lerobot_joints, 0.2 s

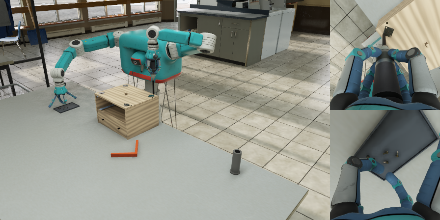R joints 76 45 -88 64 -85 69 126, 567 -294 804, 0 0 -100, 5 100 0, 8, tips 0 -11 111, 96 0 108, 0 11 111, -92 0 112. L joints 88 93 -59 127 -64 97 63, 331 331 1101, 2 -1 -100, 99 10 2, 22, tips 0 16 122, 17 0 122, 0 -20 122, -19 0 122. Torso joints 429. Base. Camera 1450 1383 1588, -68 -59 -43, -65 76 0
{"right_j1.pos": 75.6, "right_j2.pos": 45.4, "right_j3.pos": -88.2, "right_j4.pos": 63.8, "right_j5.pos": -85.1, "right_j6.pos": 68.7, "right_j7.pos": 125.5, "right_grip.pos": 7, "right_thumb_x.pos": 0.0, "right_thumb_y.pos": -11.0, "right_thumb_z.pos": 111.0, "right_index_x.pos": 96.3, "right_index_y.pos": 0.0, "right_index_z.pos": 108.3, "right_middle_x.pos": 0.0, "right_middle_y.pos": 10.7, "right_middle_z.pos": 110.9, "right_ring_x.pos": -92.1, "right_ring_y.pos": 0.0, "right_ring_z.pos": 112.1, "left_j1.pos": 88.4, "left_j2.pos": 93.3, "left_j3.pos": -59.4, "left_j4.pos": 126.8, "left_j5.pos": -63.7, "left_j6.pos": 96.7, "left_j7.pos": 62.8, "left_grip.pos": 17, "left_thumb_x.pos": 0.0, "left_thumb_y.pos": 15.6, "left_thumb_z.pos": 121.6, "left_index_x.pos": 17.2, "left_index_y.pos": 0.0, "left_index_z.pos": 122.2, "left_middle_x.pos": 0.0, "left_middle_y.pos": -19.7, "left_middle_z.pos": 121.8, "left_ring_x.pos": -18.5, "left_ring_y.pos": 0.0, "left_ring_z.pos": 122.3, "t1.pos": 429.3, "forward.pos": 0.0, "left.pos": 0.0, "turn_left.pos": 0.0}

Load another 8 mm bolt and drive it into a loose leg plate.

{"right_j1.pos": 75.6, "right_j2.pos": 45.4, "right_j3.pos": -88.2, "right_j4.pos": 63.8, "right_j5.pos": -85.1, "right_j6.pos": 68.7, "right_j7.pos": 125.5, "right_grip.pos": 7, "right_thumb_x.pos": 0.0, "right_thumb_y.pos": -11.1, "right_thumb_z.pos": 111.1, "right_index_x.pos": 96.3, "right_index_y.pos": 0.0, "right_index_z.pos": 108.2, "right_middle_x.pos": 0.0, "right_middle_y.pos": 10.8, "right_middle_z.pos": 110.8, "right_ring_x.pos": -96.0, "right_ring_y.pos": 0.0, "right_ring_z.pos": 108.2, "left_j1.pos": 88.3, "left_j2.pos": 93.3, "left_j3.pos": -59.4, "left_j4.pos": 126.9, "left_j5.pos": -63.8, "left_j6.pos": 96.6, "left_j7.pos": 62.9, "left_grip.pos": 6, "left_thumb_x.pos": -1.0, "left_thumb_y.pos": -8.4, "left_thumb_z.pos": 105.6, "left_index_x.pos": -16.8, "left_index_y.pos": 7.0, "left_index_z.pos": 97.2, "left_middle_x.pos": -5.0, "left_middle_y.pos": 10.3, "left_middle_z.pos": 101.8, "left_ring_x.pos": 18.4, "left_ring_y.pos": 7.0, "left_ring_z.pos": 93.3, "t1.pos": 429.4, "forward.pos": 0.0, "left.pos": 0.0, "turn_left.pos": 0.0}
